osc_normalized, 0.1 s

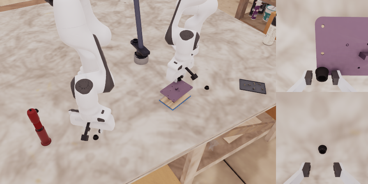R 443 -504 828, 0 0 -100, -64 -77 0, 46. L 349 53 844, -1 0 -100, 25 -97 0, 38. Camera 1107 -635 1705, -63 34 -70, 48 88 0

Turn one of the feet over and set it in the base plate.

[0.001, 0.000, -0.006, 0.000, 0.000, 0.000, -0.16, 0.000, 0.000, 0.000, 0.000, 0.000, 0.000, 0.04]
